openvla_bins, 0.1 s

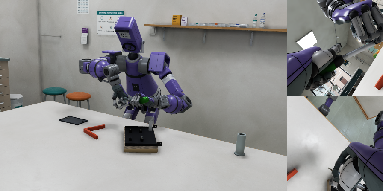R -144 76 1615, -7 92 -38, 61 34 71, 0, tips 20 40 106, 20 53 108, 7 45 63, -10 43 56. L -70 70 1517, -59 58 -56, 54 80 26, 0, tips 66 -95 79, 21 -31 72, 5 -28 60, -10 -25 54. Base. Camera 1324, 4 -97 -23

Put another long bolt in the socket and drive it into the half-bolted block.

128 128 128 128 128 128 1 128 128 127 128 128 128 128 128 128 128 128 128 128 128 128 128 128 128 0 128 128 128 128 128 128 128 128 128 128 128 128 128 128 128
